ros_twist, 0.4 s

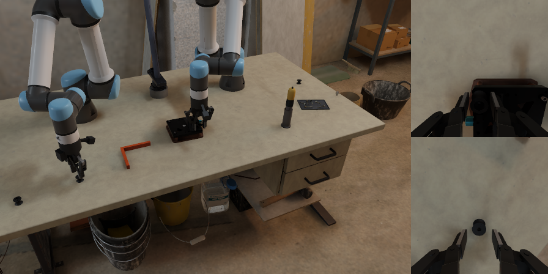R 541 -498 815, 0 0 -100, 90 43 0, 44. L 447 52 825, -1 1 -100, -8 -100 -1, 37. Camera 1672 -469 1715, -74 33 -59, 40 91 1

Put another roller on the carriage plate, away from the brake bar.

right_twist: {linear: {x: 0.000, y: 0.003, z: -0.020}, angular: {x: 0.00, y: 0.00, z: 0.00}}
right_gripper: {position: 0.040}
left_twist: {linear: {x: 0.000, y: 0.000, z: 0.000}, angular: {x: 0.00, y: 0.00, z: 0.00}}
left_gripper: {position: 0.037}
